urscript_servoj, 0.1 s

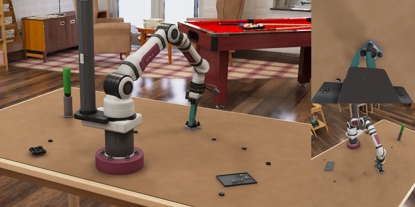R joints 12 54 78 -9 61 -129, 470 -71 34, -4 11 -99, 99 11 -3, 17. Camera -1351 -843 701, 85 44 -28, 46 -89 1
servoj([0.2021, 0.9501, 1.3532, -0.1519, 1.0581, -2.2452])
rq_move(202)

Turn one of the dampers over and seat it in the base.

servoj([0.1869, 0.9349, 1.3871, -0.1610, 1.0119, -2.2033])
rq_move(254)
